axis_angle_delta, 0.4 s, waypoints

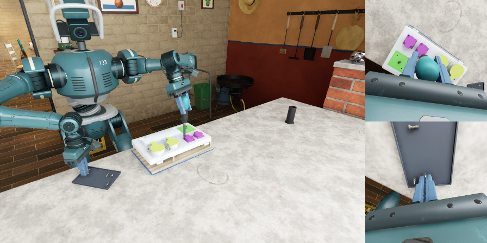R 420 -155 15, 0 0 -100, 76 -65 0, 2. L 510 259 200, 32 13 -94, 36 -93 0, 34. Base. Camera 1163 -209 530, -74 51 -43, 57 82 -1

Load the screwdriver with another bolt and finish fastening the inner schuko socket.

right position: 0.0 0.0 -0.1; rotation: -0.08 0.98 -0.19 0.1; gripper: 0.0
left position: 0.0 0.0 -0.5; rotation: -0.85 0.51 -0.17 0.4; gripper: 0.0
base: 0.0 0.0 0.0
